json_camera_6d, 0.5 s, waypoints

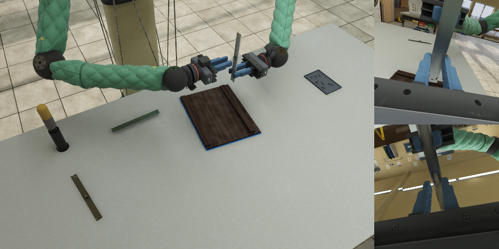R 143 -229 1102, 89 -35 30, -46 -67 58, 19. L 180 -199 1165, -88 36 -30, -47 -67 57, 20. Base. Camera 966, -1 -65 -76
{"right": {"position": [0.143, -0.229, 1.102], "rotation": [0.003, 0.653, 0.757, -0.460, -0.671, 0.581], "gripper": 0.019}, "left": {"position": [0.180, -0.199, 1.165], "rotation": [-0.006, -0.651, -0.759, -0.475, -0.666, 0.575], "gripper": 0.020}, "base": [0.000, 0.000, 0.000]}

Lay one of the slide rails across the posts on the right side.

{"right": {"position": [0.163, -0.235, 1.108], "rotation": [0.003, 0.650, 0.760, -0.471, -0.669, 0.575], "gripper": 0.019}, "left": {"position": [0.180, -0.199, 1.166], "rotation": [-0.007, -0.650, -0.760, -0.476, -0.666, 0.575], "gripper": 0.000}, "base": [0.000, 0.000, 0.000]}
